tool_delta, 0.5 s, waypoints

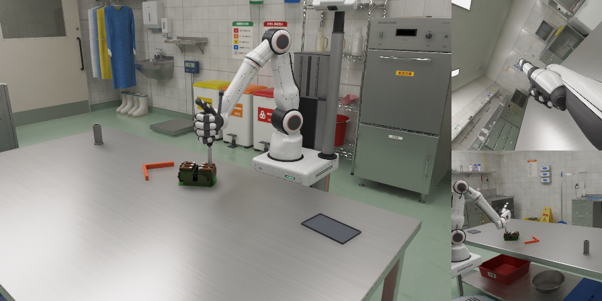R -11 343 1283, 54 -10 -84, -84 -8 -53, 0, tips 94 135 113, 31 65 101, 7 65 99, -17 62 93, -41 64 92. Base. Camera 598, 0 33 95, 100 1 0

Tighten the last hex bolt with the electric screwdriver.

R519497499504499501501t498501500i500500497m500502497r500501497l500500500 B500500500
